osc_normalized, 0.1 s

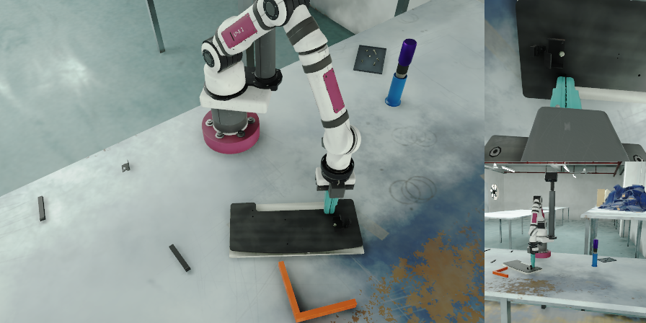R 240 305 29, 0 0 -100, 21 -98 0, 0. Camera 812 264 857, -63 -18 -76, -21 98 -6

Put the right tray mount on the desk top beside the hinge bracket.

[0.000, 0.000, 0.000, 0.000, 0.000, 0.000, 0.64]
